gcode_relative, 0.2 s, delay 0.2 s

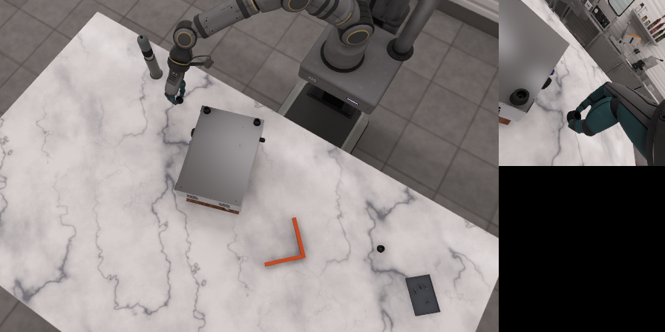R 517 -342 956, 0 0 -100, 100 0 0, 9, tips 13 22 104, 13 51 106, 5 37 54. Base. Camera 898 164 2072, -27 -17 -95, -54 84 0

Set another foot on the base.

G91 G1 X1.2 Y-2.1 Z-1.3 A0.1 B0.1 C0.0 S0.0
M100 (base) 24.9 -29.7 0.0
